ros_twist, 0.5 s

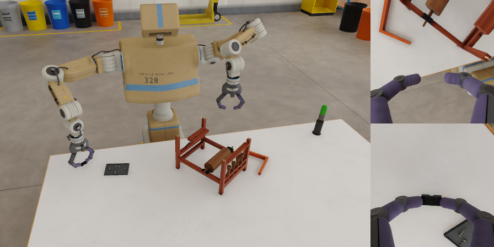R 366 -443 28, 0 1 -100, -58 81 0, 25, tips 0 -23 130, 0 19 130. L 361 287 248, 0 0 -100, -26 -96 0, 35, tips 0 26 130, 0 -25 131. Base. Camera 1525 -185 1006, -81 17 -56, 21 98 1

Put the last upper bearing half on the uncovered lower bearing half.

right_twist: {linear: {x: 0.002, y: 0.006, z: 0.014}, angular: {x: 0.00, y: 0.00, z: 0.06}}
right_gripper: {position: 0.011}
right_thumb: {thumb_x: 0.000, thumb_y: 0.000, thumb_z: 0.000}
right_index: {index_x: 0.000, index_y: 0.000, index_z: 0.000}
left_twist: {linear: {x: 0.000, y: 0.000, z: 0.000}, angular: {x: 0.00, y: 0.00, z: 0.00}}
left_gripper: {position: 0.035}
left_thumb: {thumb_x: 0.000, thumb_y: 0.000, thumb_z: 0.000}
left_index: {index_x: 0.000, index_y: 0.000, index_z: 0.000}
cmd_vel: {linear: {x: 0.000, y: 0.000}, angular: {z: 0.000}}
